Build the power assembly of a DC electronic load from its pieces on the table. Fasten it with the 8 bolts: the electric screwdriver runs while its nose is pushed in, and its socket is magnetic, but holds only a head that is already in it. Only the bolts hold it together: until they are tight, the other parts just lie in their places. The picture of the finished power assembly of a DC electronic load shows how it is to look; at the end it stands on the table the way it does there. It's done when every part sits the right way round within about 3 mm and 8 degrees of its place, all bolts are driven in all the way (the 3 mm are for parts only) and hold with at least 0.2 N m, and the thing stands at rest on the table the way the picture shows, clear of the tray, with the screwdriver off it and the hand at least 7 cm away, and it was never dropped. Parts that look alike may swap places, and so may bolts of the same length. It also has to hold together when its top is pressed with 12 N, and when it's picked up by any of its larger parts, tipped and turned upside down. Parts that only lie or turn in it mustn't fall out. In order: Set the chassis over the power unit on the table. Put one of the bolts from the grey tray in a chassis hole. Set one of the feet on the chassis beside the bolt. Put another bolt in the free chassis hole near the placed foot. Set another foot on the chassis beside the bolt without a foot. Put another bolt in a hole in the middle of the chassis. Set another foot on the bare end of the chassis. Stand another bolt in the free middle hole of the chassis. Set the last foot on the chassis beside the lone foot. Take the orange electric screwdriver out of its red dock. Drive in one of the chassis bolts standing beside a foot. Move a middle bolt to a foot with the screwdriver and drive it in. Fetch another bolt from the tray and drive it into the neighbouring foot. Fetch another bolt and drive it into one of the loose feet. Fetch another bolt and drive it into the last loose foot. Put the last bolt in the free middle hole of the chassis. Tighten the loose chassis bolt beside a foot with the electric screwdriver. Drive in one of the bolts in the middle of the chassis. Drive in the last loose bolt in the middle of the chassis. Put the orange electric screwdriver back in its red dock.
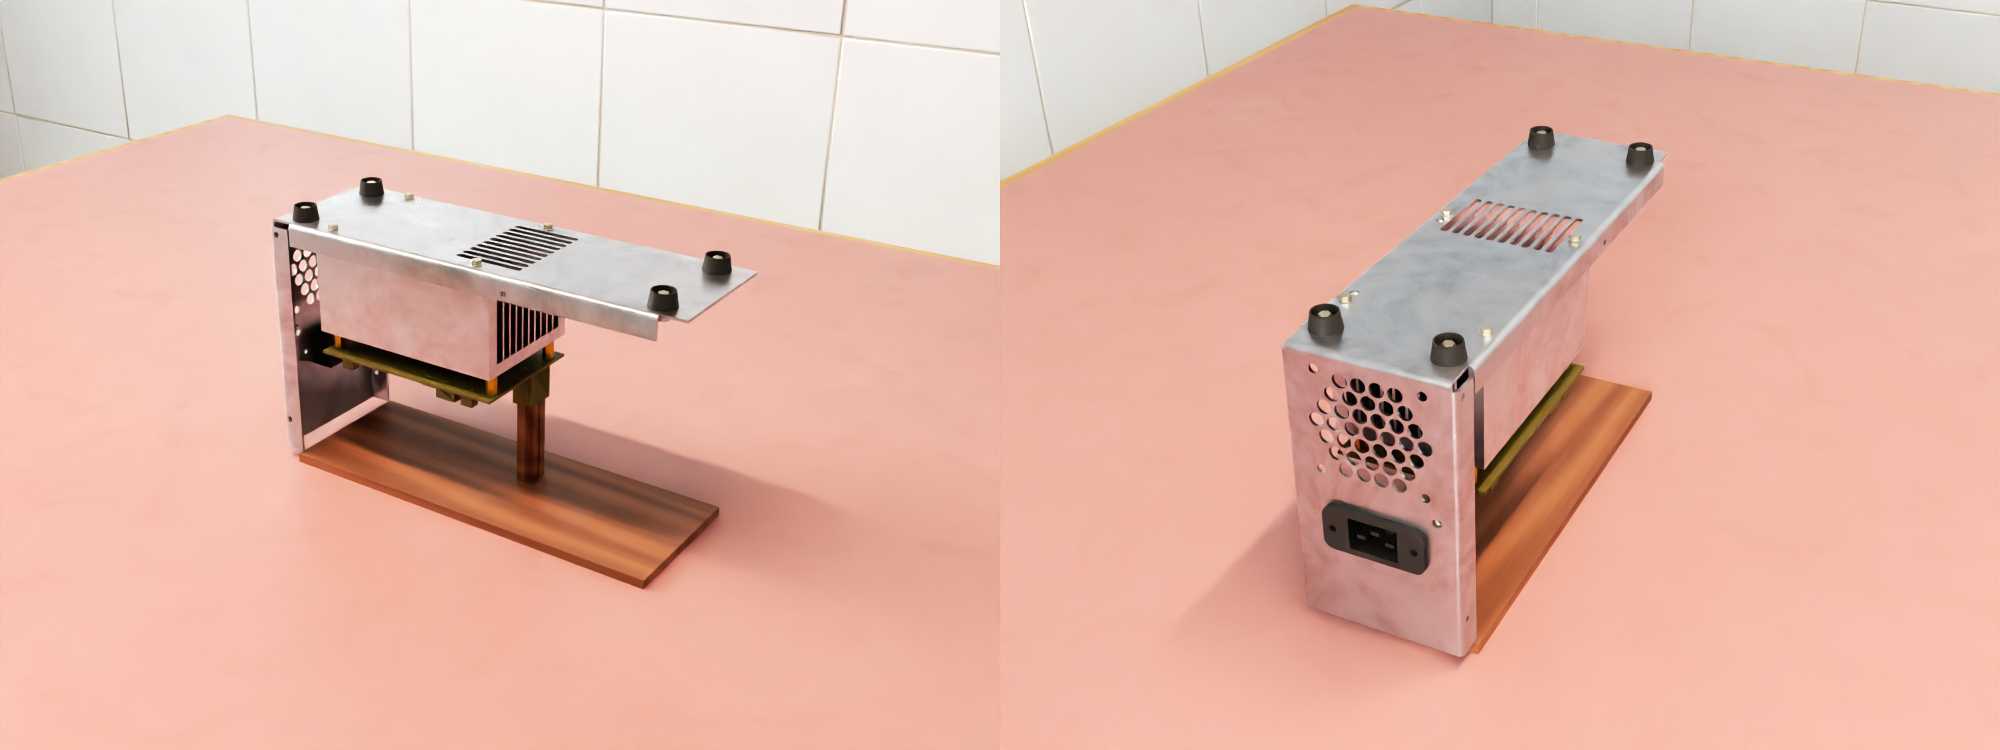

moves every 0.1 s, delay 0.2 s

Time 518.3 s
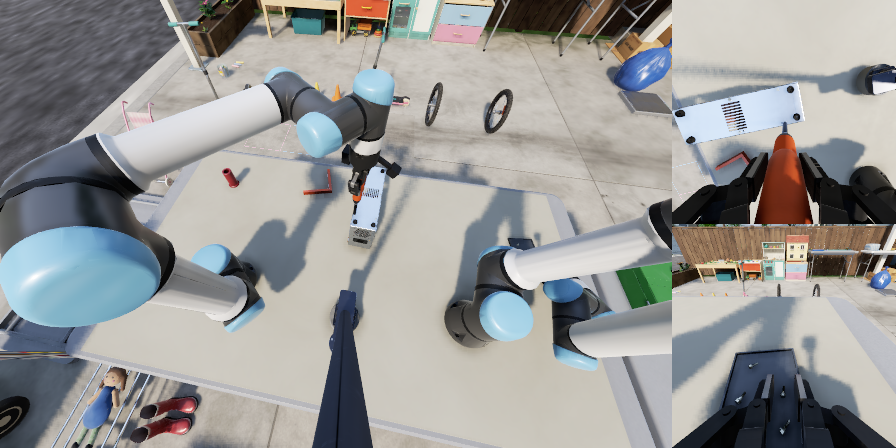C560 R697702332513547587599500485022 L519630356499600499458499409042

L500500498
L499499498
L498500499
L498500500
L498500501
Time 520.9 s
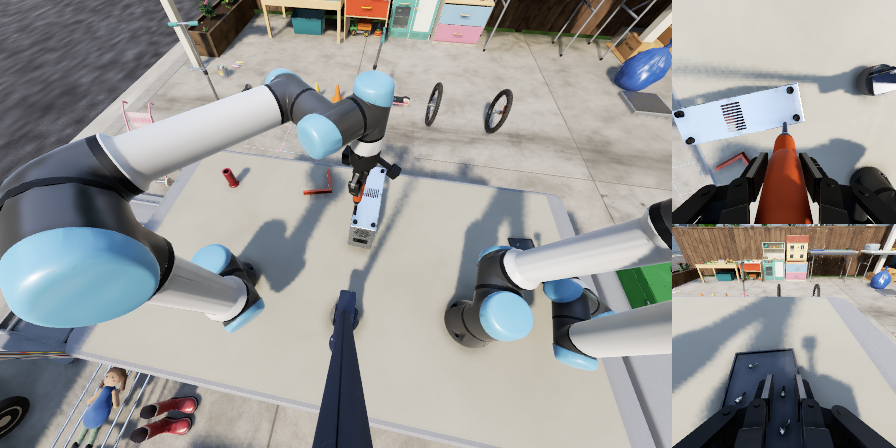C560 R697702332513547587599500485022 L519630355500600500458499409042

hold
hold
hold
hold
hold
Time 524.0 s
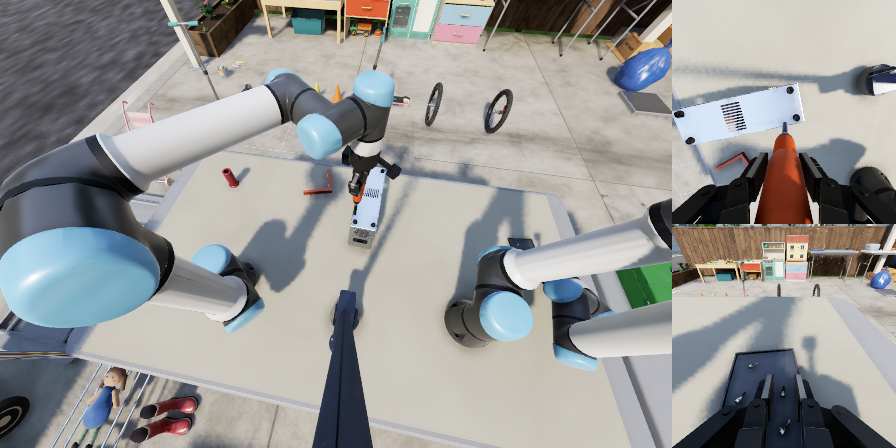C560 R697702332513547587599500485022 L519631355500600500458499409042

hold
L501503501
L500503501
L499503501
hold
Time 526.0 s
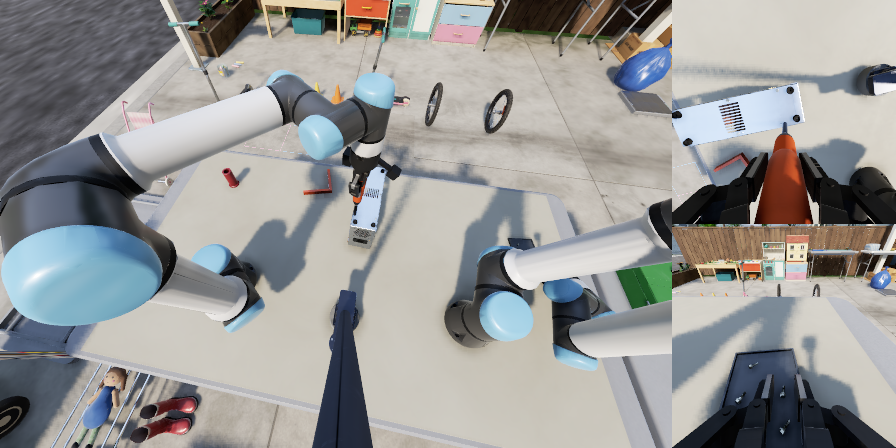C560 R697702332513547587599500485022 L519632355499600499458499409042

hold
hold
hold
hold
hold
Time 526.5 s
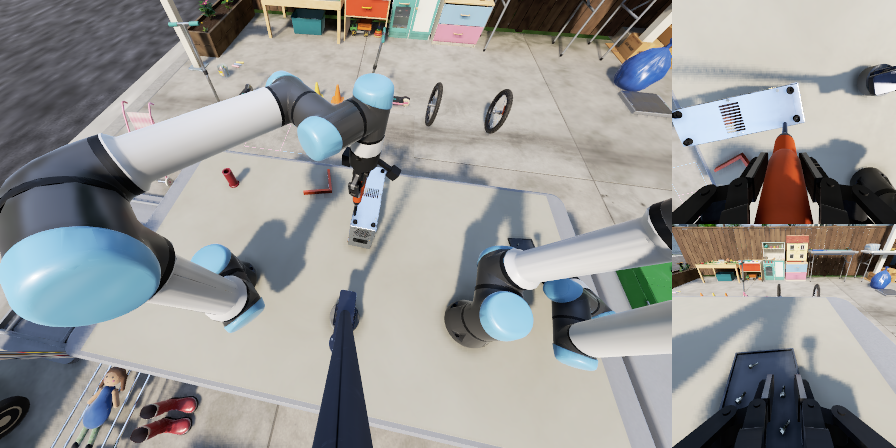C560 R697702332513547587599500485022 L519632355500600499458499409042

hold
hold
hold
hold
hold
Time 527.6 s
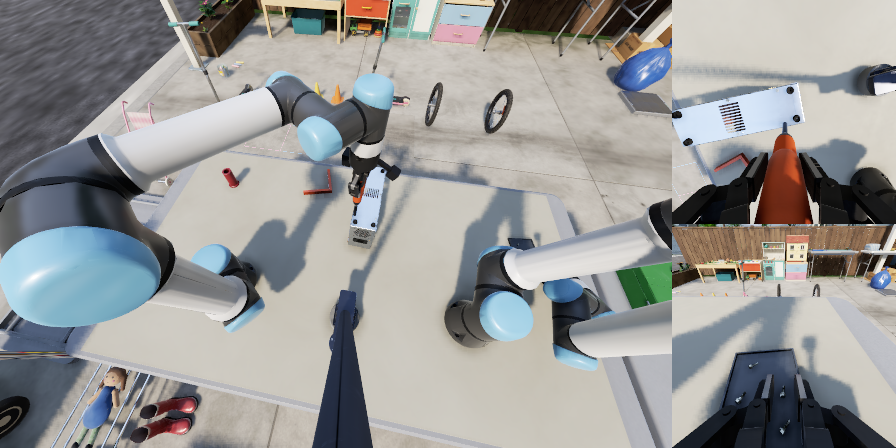C560 R697702332513547587599500485022 L519632355500600499458499409042

hold
hold
hold
hold
hold
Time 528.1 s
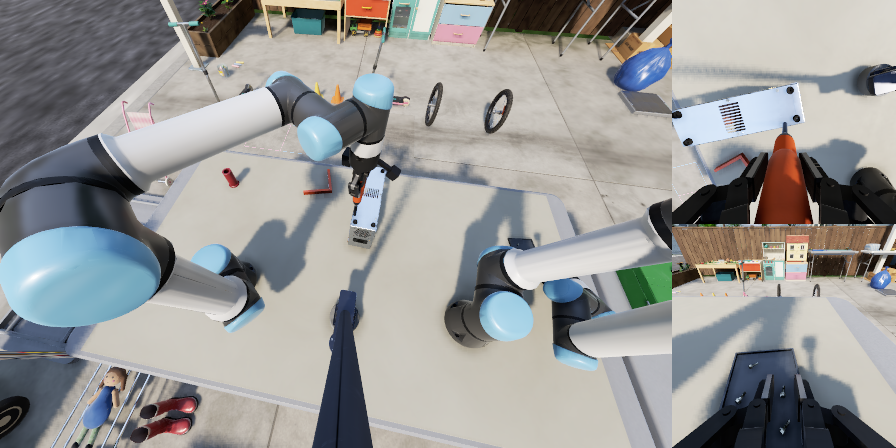C560 R697702332513547587599500485022 L519632355500600499458499409042

hold
hold
hold
hold
hold
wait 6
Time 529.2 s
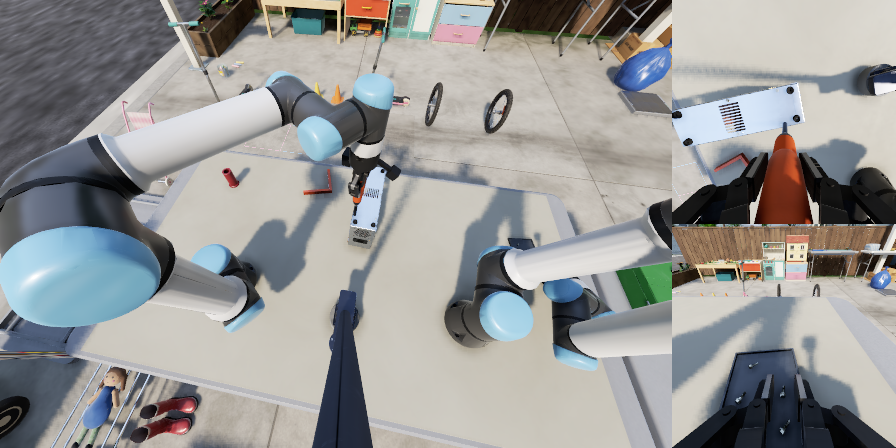C560 R697702332513547587599500485022 L519632355500600499458499409042

hold
hold
hold
hold
hold
hold
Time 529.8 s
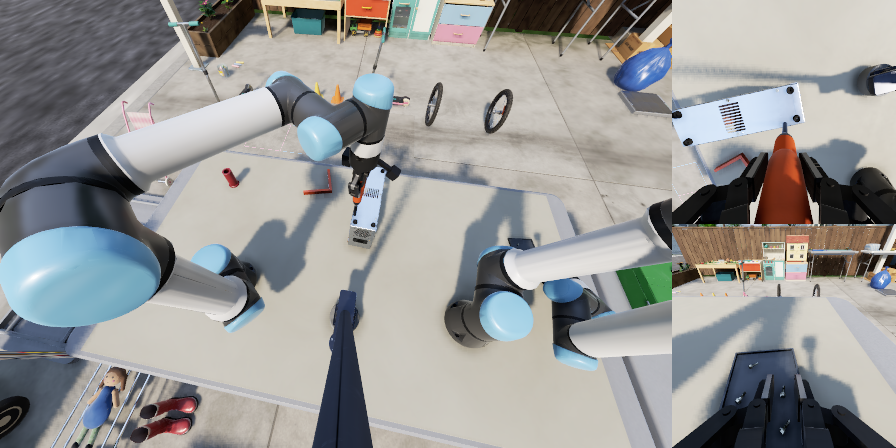C560 R697702332513547587599500485022 L519632355500600499458499409042

hold
hold
hold
hold
hold
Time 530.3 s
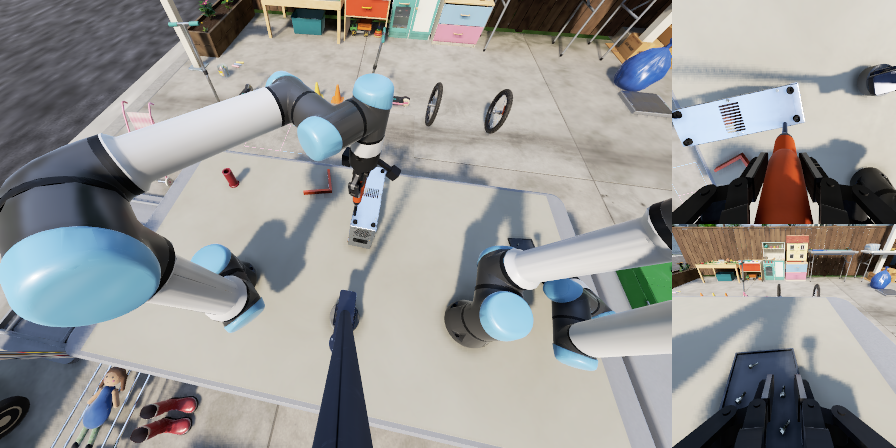C560 R697702332513547587599500485022 L519632355500600499458499409042

hold
hold
hold
hold
hold
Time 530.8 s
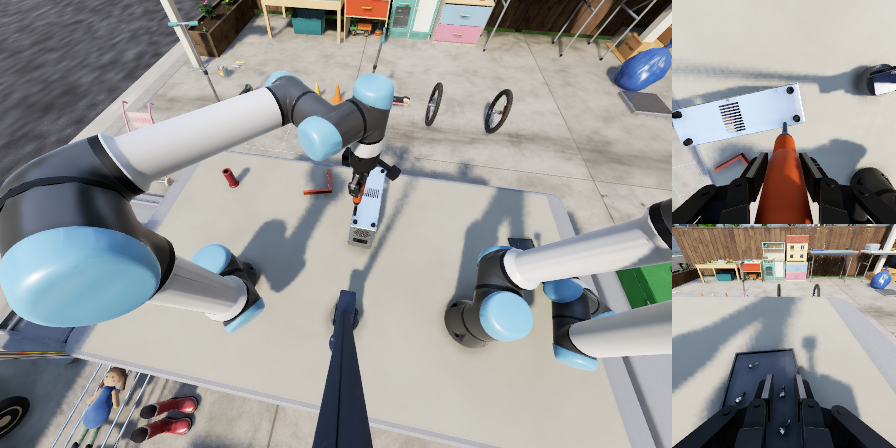C560 R697702332513547587599500485022 L519632355500600499458499409042

hold
hold
hold
hold
hold
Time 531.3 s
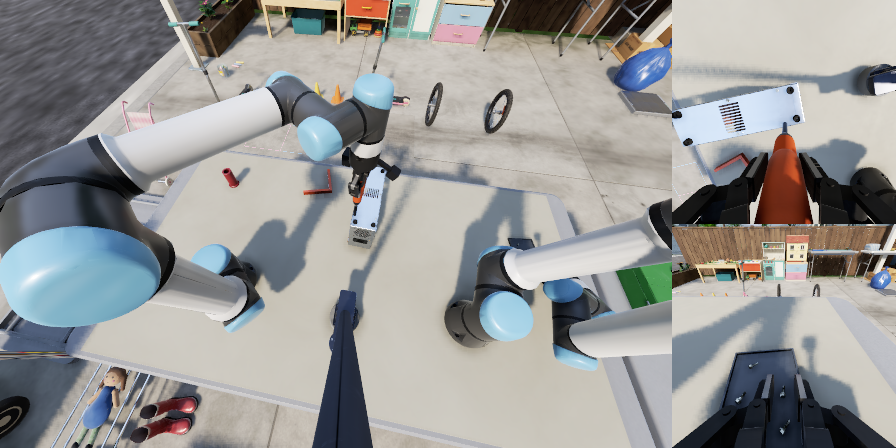C560 R697702332513547587599500485022 L519632355500600499458499409042

hold
hold
hold
hold
hold
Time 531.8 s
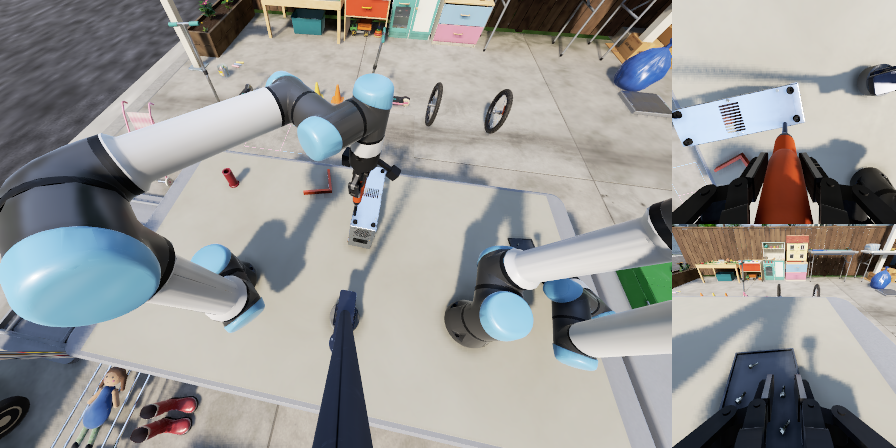C560 R697702332513547587599500485022 L519632355500600499458499409042

hold
hold
hold
hold
hold
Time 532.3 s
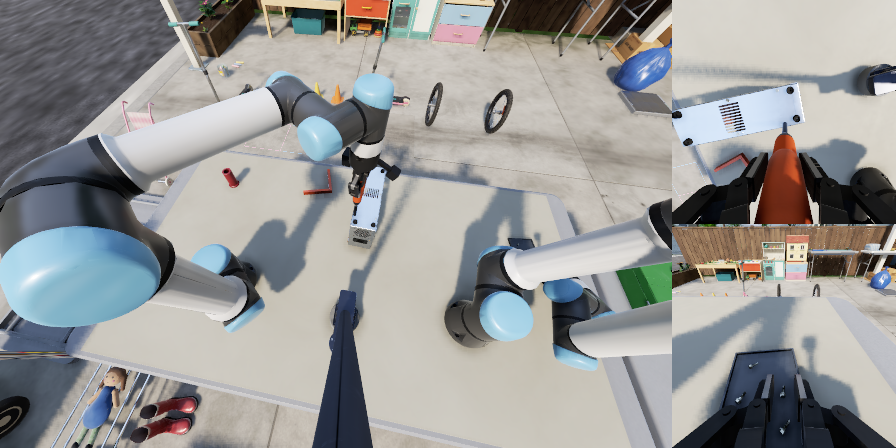C560 R697702332513547587599500485022 L519632355500600499458499409042

hold
hold
hold
hold
hold
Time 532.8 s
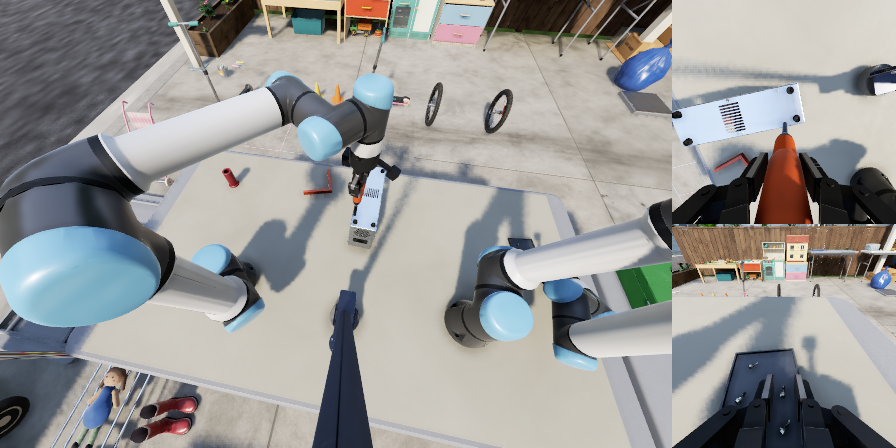C560 R697702332513547587599500485022 L519632355500600499458499409042

hold
hold
hold
hold
hold
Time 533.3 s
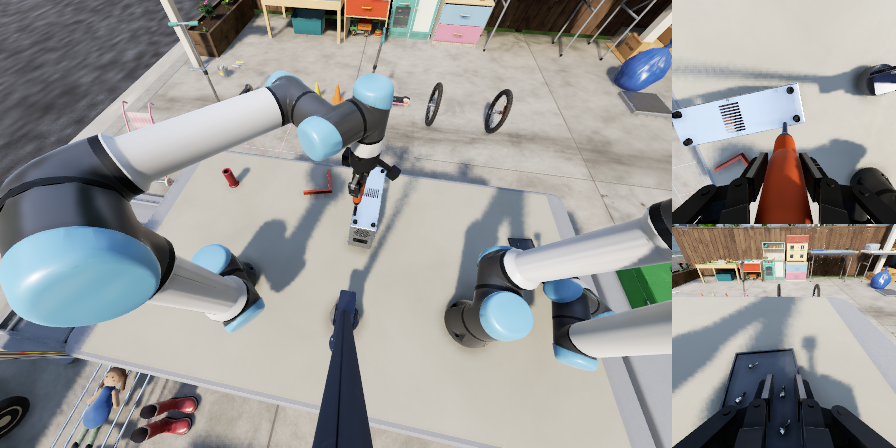C560 R697702332513547587599500485022 L519632355500600499458499409042

hold
hold
hold
hold
hold
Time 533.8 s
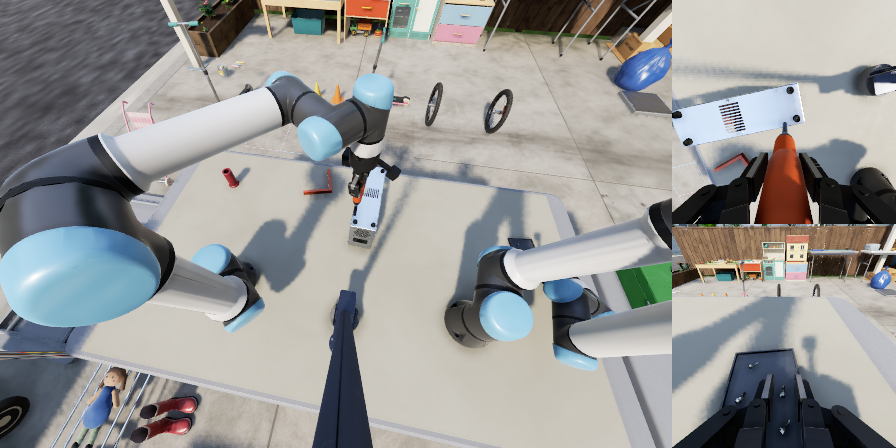C560 R697702332513547587599500485022 L519632355500600499458499409042

hold
hold
L500503500
L500503499
L500504499
hold
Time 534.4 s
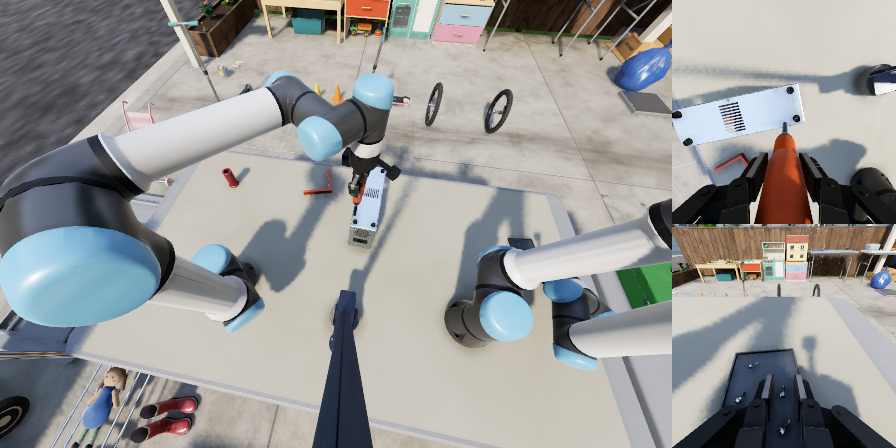C560 R697702332513547587599500485022 L519632355500600499458499409042

hold
L500504500500501500500
hold
hold
hold
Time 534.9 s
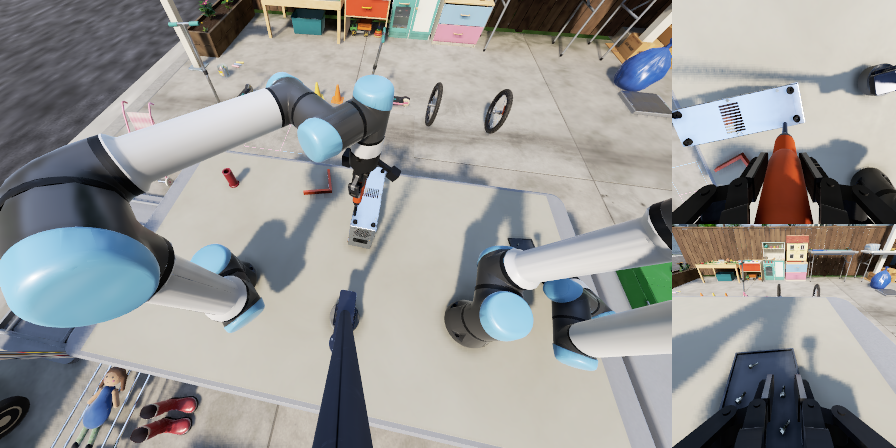C560 R697702332513547587599500485022 L519632355499600500457500409042

L500504500
hold
hold
L500504500
hold
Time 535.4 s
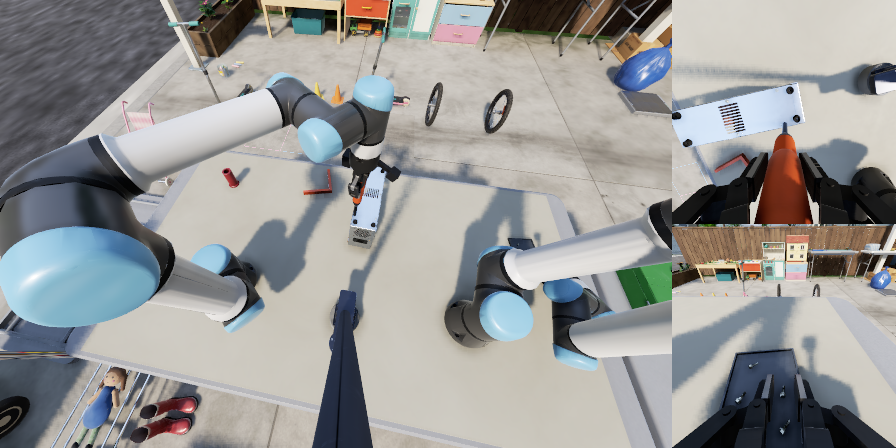C560 R697702332513547587599500485022 L519632355499600500457500410042

L500499500
L500499500500500500500
hold
hold
hold
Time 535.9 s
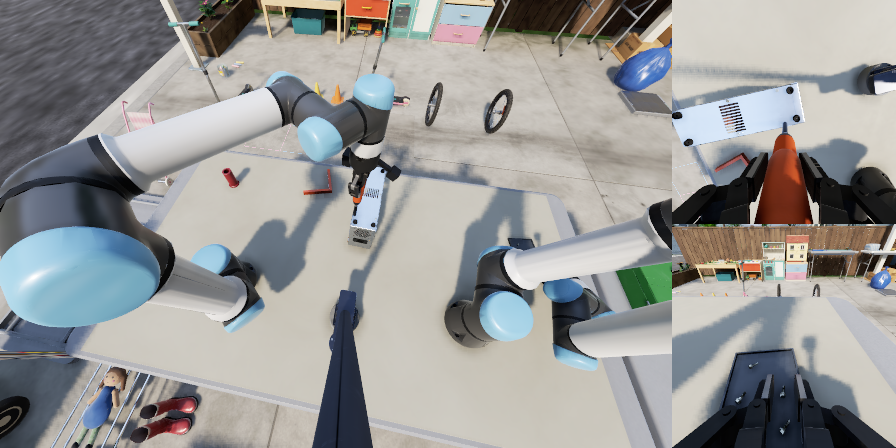C560 R697702332513547587599500485022 L519632355499600500458499409042

hold
hold
hold
hold
hold
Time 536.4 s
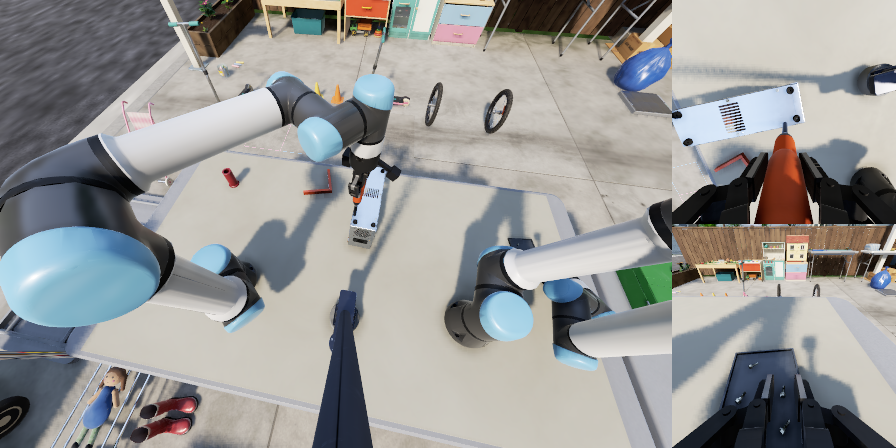C560 R697702332513547587599500485022 L519632355499600500458499409042

hold
hold
hold
hold
hold
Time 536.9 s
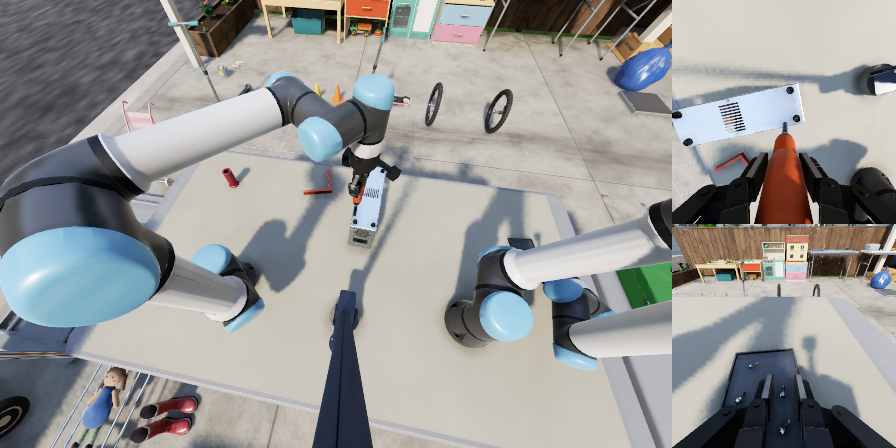C560 R697702332513547587599500485022 L519632355499600500458499409042

hold
hold
hold
hold
hold
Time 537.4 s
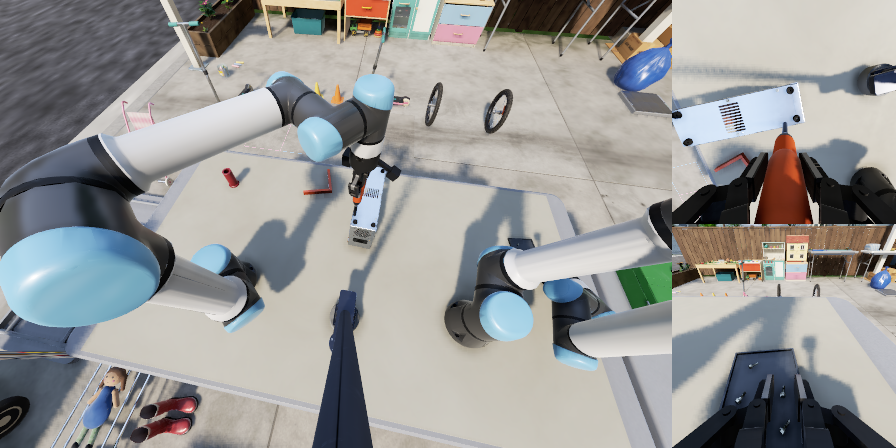C560 R697702332513547587599500485022 L519632355499600500458499409042

hold
hold
hold
hold
hold
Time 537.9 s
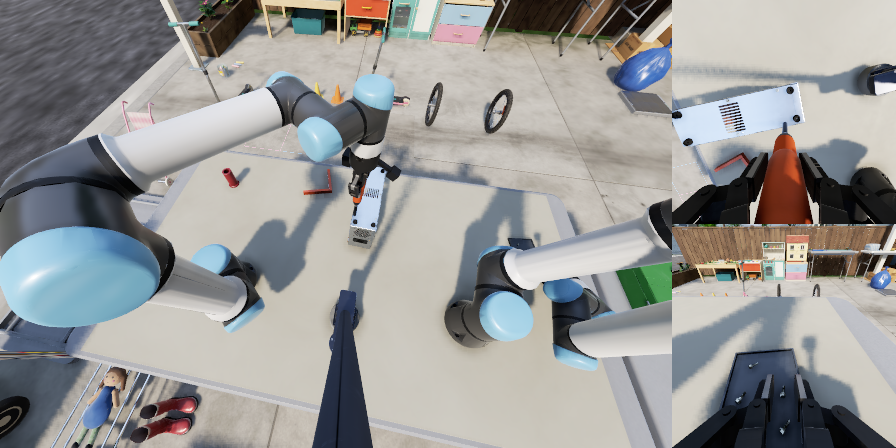C560 R697702332513547587599500485022 L519632355499600500458499409042

hold
hold
hold
hold
hold
hold
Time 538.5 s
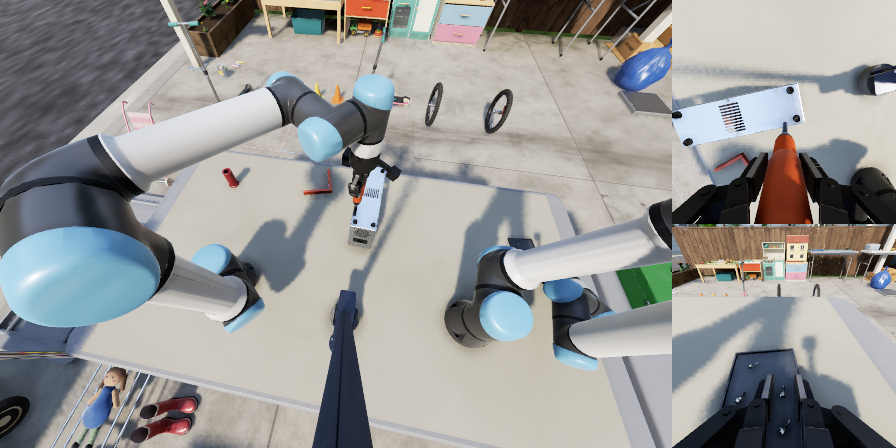C560 R697702332513547587599500485022 L519632355499600500458499409042

hold
hold
hold
hold
hold
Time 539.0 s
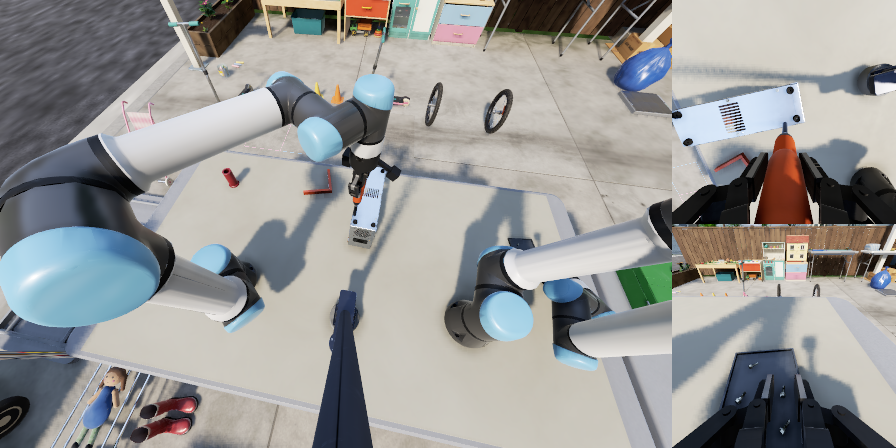C560 R697702332513547587599500485022 L519632355499600500458499409042

hold
hold
hold
hold
hold
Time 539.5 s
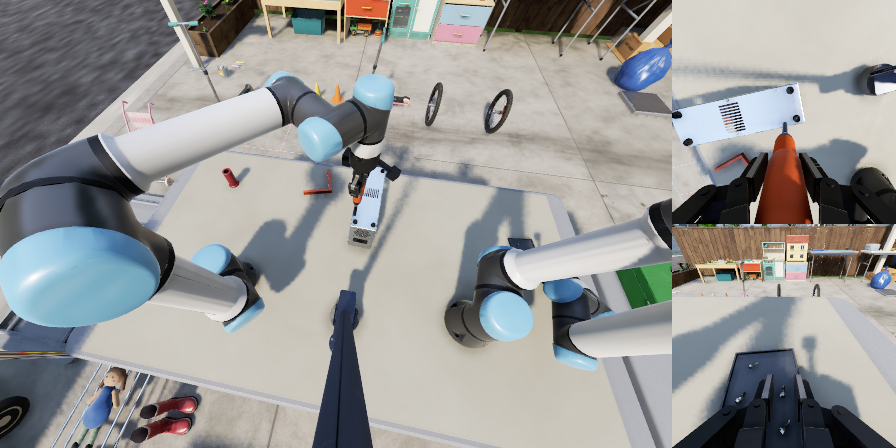C560 R697702332513547587599500485022 L519632355499600500458499409042

hold
hold
hold
hold
hold
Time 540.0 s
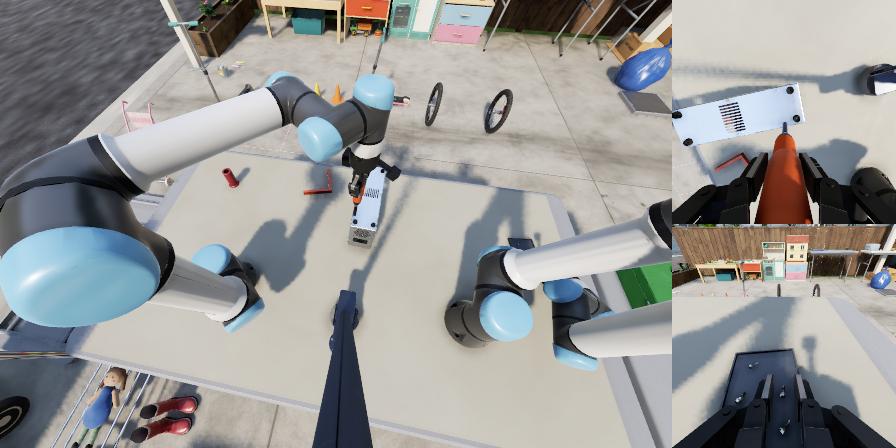C560 R697702332513547587599500485022 L519632355499600500458499409042

hold
hold
hold
hold
hold
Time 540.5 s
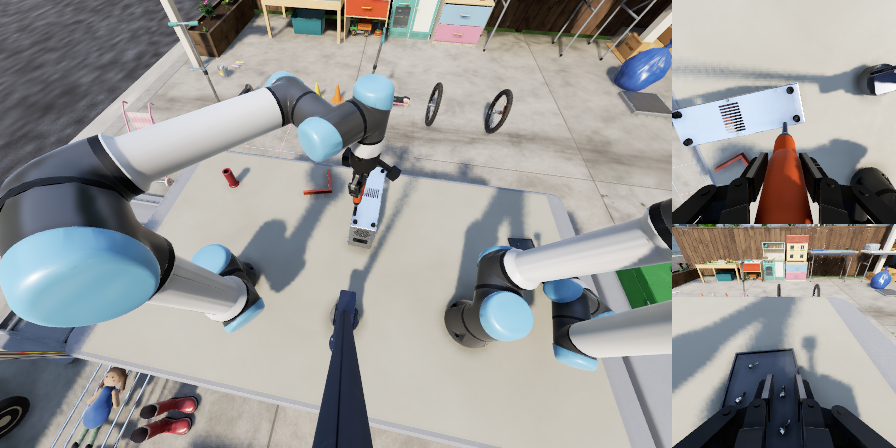C560 R697702332513547587599500485022 L519632355499600500458499409042

hold
hold
hold
hold
hold
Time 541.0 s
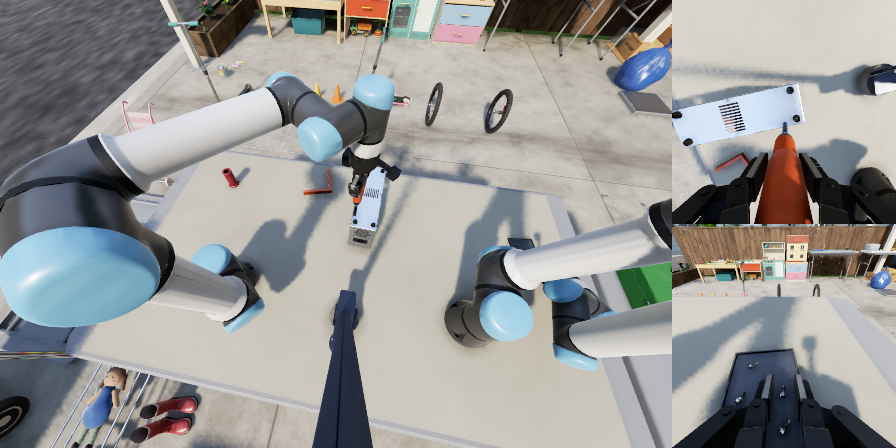C560 R697702332513547587599500485022 L519632355499600500458499409042

hold
hold
hold
hold
hold
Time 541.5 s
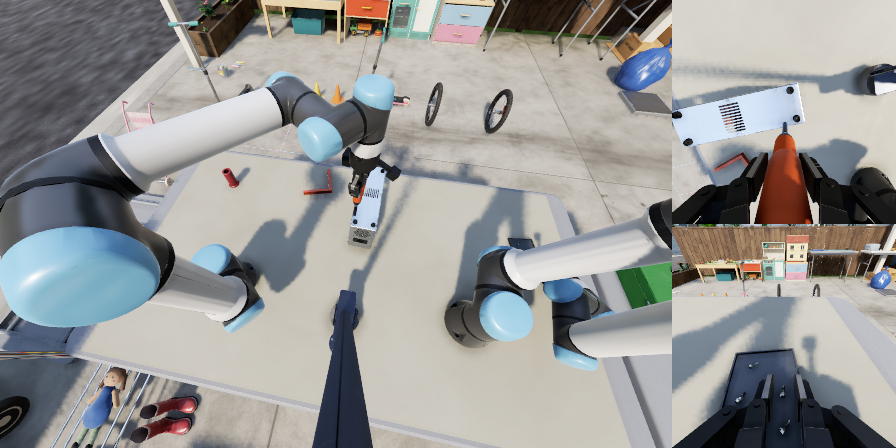C560 R697702332513547587599500485022 L519632355499600500458499409042

hold
hold
hold
hold
hold
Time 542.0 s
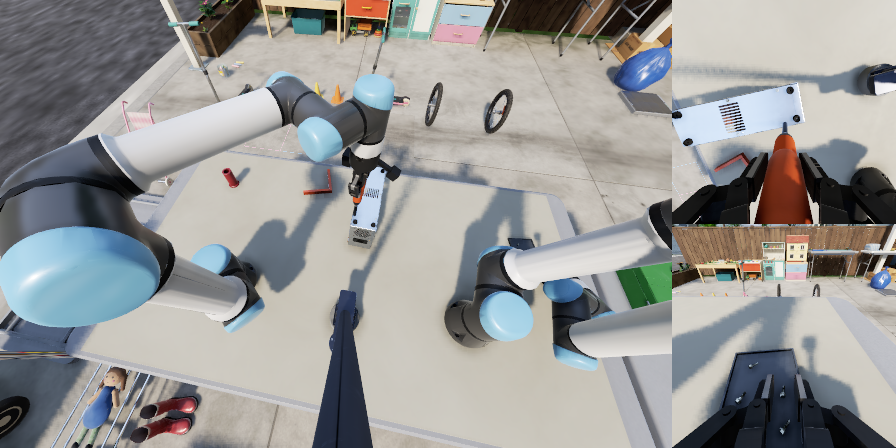C560 R697702332513547587599500485022 L519632355499600500458499409042

hold
hold
hold
hold
hold
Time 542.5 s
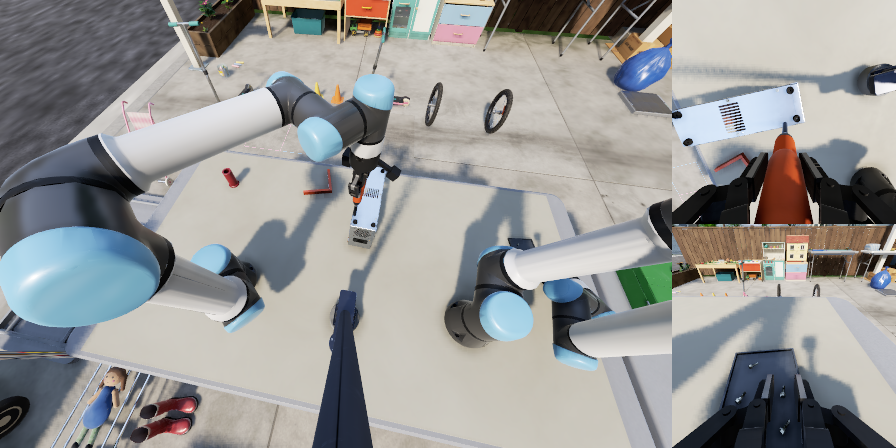C560 R697702332513547587599500485022 L519632355499600500458499409042

hold
hold
hold
hold
hold
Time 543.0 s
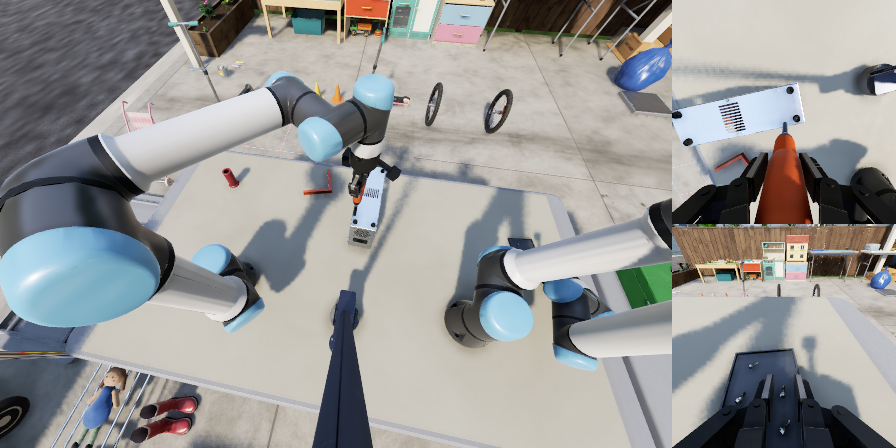C560 R697702332513547587599500485022 L519632355499600500458499409042

hold
hold
hold
hold
hold
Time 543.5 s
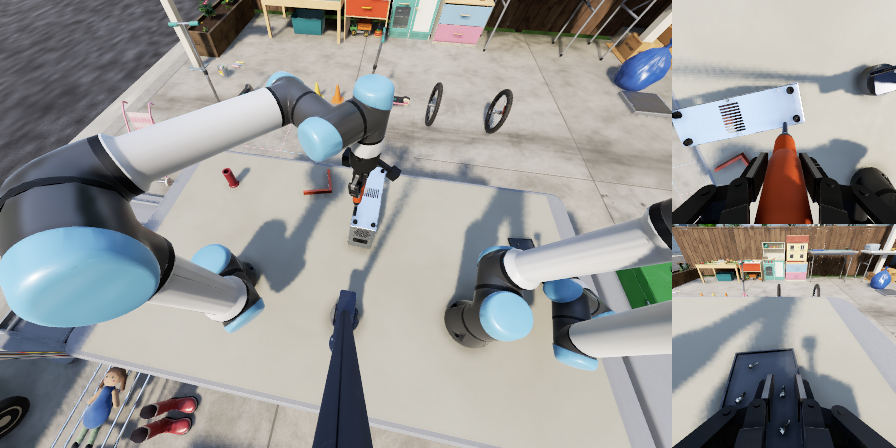C560 R697702332513547587599500485022 L519632355499600500458499409042

hold
hold
hold
hold
hold
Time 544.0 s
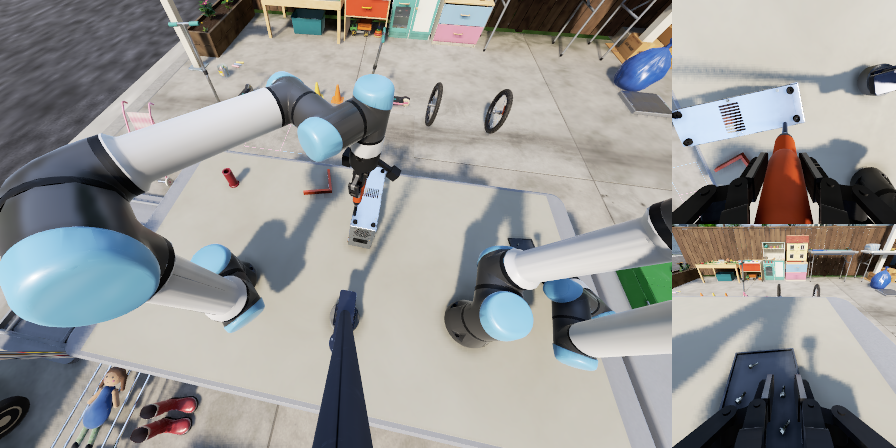C560 R697702332513547587599500485022 L519632355499600500458499409042

hold
hold
hold
hold
hold
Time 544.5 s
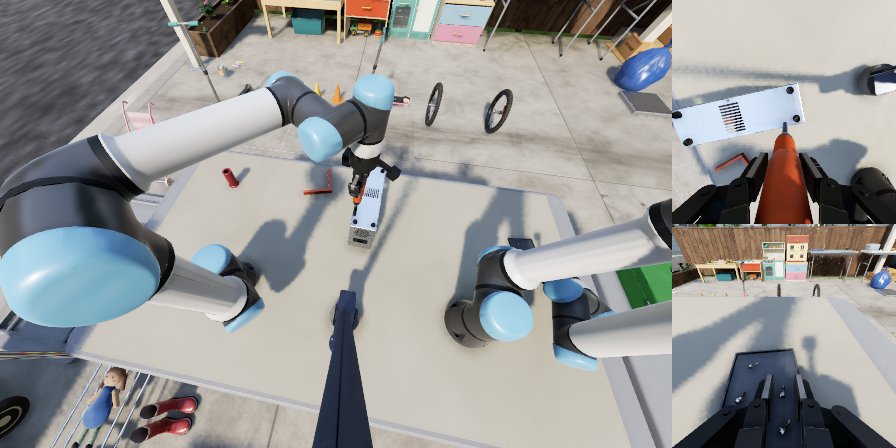C560 R697702332513547587599500485022 L519632355499600500458499409042

hold
hold
hold
hold
hold
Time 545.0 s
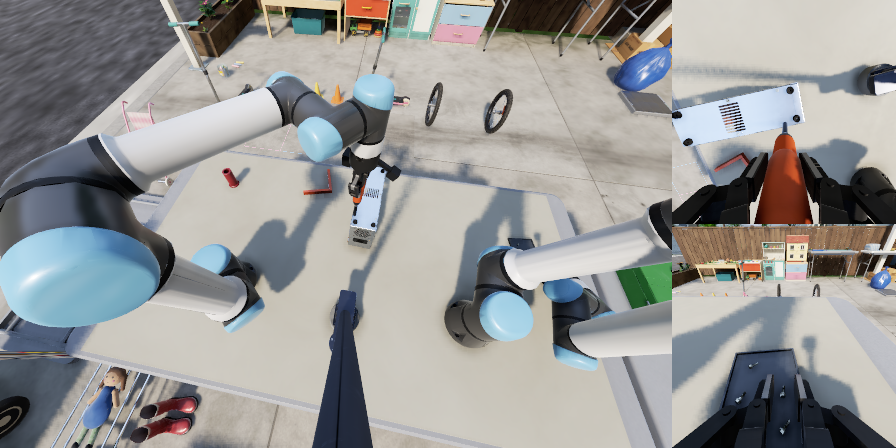C560 R697702332513547587599500485022 L519632355499600500458499409042

hold
hold
hold
hold
hold
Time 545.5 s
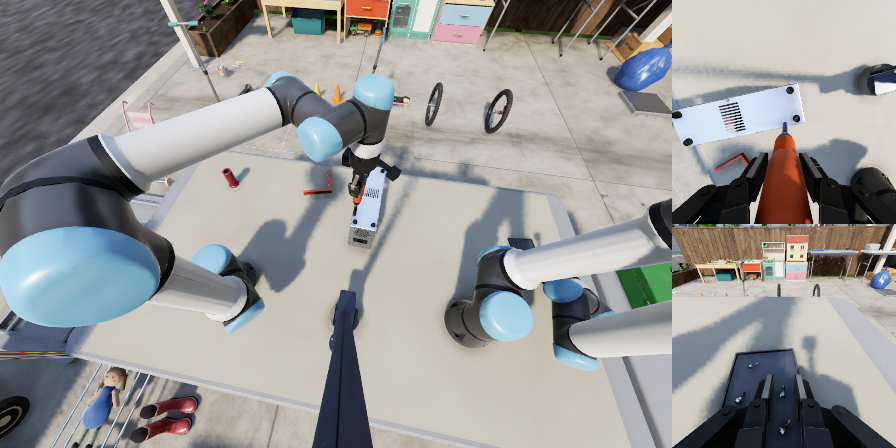C560 R697702332513547587599500485022 L519632355499600500458499409042

hold
hold
hold
hold
hold
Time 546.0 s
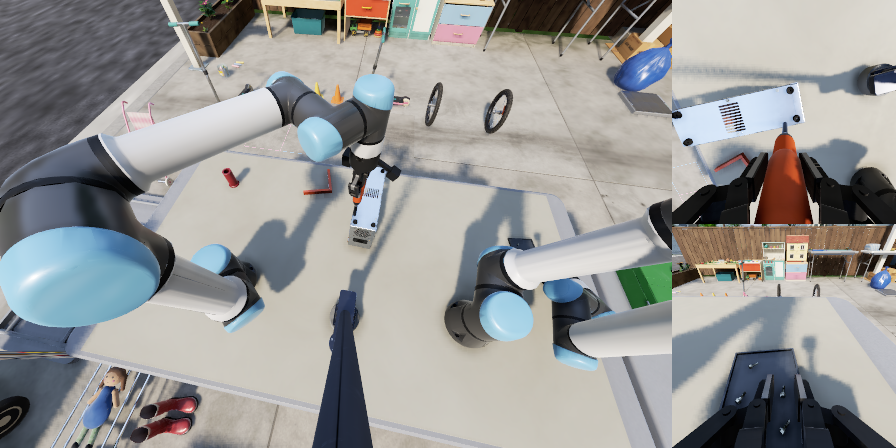C560 R697702332513547587599500485022 L519632355499600500458499409042

hold
hold
hold
hold
hold
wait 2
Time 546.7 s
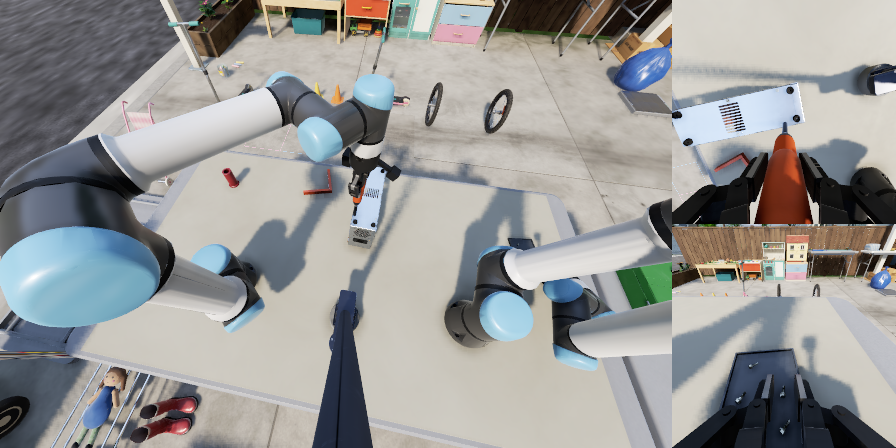C560 R697702332513547587599500485022 L519632355499600500458499409042

L500499500
L500494499
L502488501
L505482504
L512483511
